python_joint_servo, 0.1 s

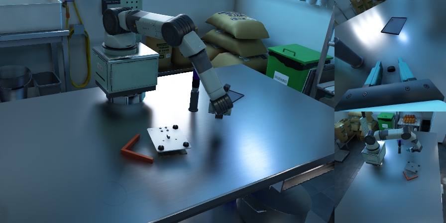R joints -12 78 15 73 34 66 36, 381 293 36, -63 53 -57, 64 76 0, 44. Camera 1450 -645 749, -75 47 -46, 50 86 6
arm.servo_j([-0.216, 1.368, 0.268, 1.269, 0.589, 1.155, 0.622])
arm.gripper.move(0.044)

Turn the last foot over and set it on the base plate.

arm.servo_j([-0.278, 1.266, 0.223, 1.383, 0.569, 0.999, 0.646])
